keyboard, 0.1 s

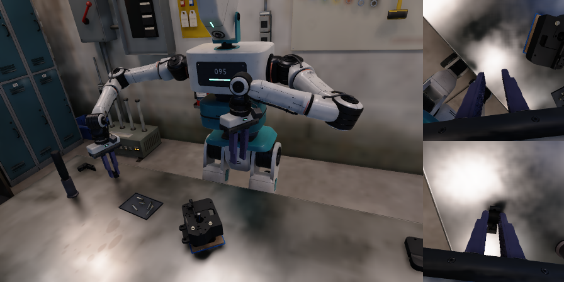R -501 668 982, 2 100 0, -68 1 -73, 19. L 46 502 773, -8 100 -1, -79 -7 -61, 31. Base. Camera 703, -4 48 87, 100 9 0

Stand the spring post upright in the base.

R> d4 r8 s4 e2 l3 x8 L> a13 r16 s5 q1 j3 z37
